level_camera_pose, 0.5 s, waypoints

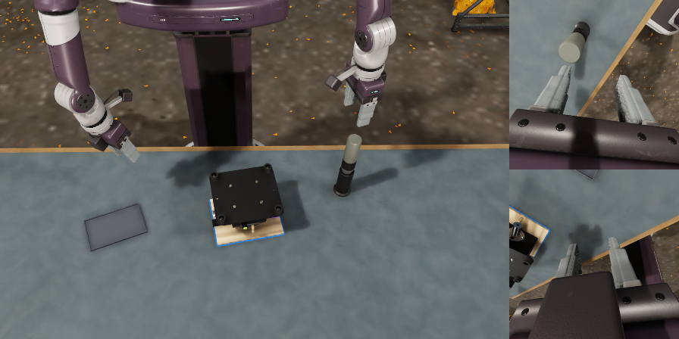R -323 924 734, 26 96 8, -83 18 52, 40. L 236 825 780, 1 100 1, -32 -1 95, 60. Base. Camera 1101, 0 81 59, 100 1 0
R419731433526596508417518552040 L559706445501600501468499595060 B500500500

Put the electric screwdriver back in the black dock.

R408725436505599514402503519040
